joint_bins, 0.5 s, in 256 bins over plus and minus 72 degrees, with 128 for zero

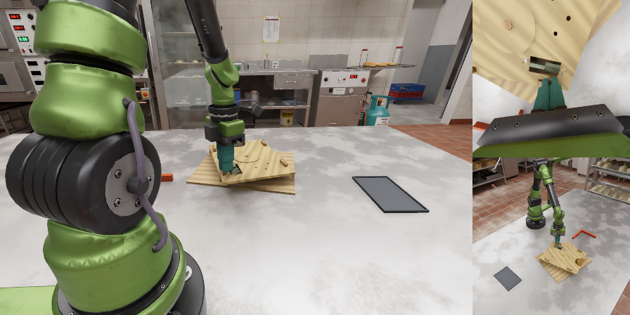R joints 21 18 2 123 -13 45 -155, 321 -109 59, 0 0 -100, -82 -58 0, 5. Camera -174 -122 314, 90 -2 -43, -3 -100 -1

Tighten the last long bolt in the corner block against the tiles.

118 127 116 130 134 127 186 18
